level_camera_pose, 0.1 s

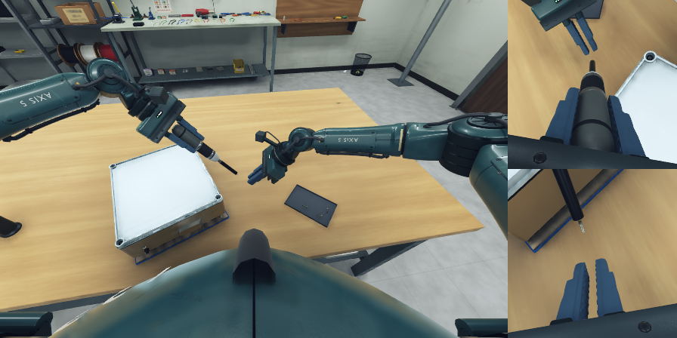R -5 462 374, -64 76 -1, 4 5 100, 10. L -155 311 374, 62 79 2, -50 41 -76, 29. Base. Head 0 48. Camera 535, 0 74 67, 100 0 0
R499615344436576499504505600010 L461578344562579502450541424029 B500500500 E500500

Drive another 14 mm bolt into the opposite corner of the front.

R507615341441581496521520596010 L461568342554584503461527412015
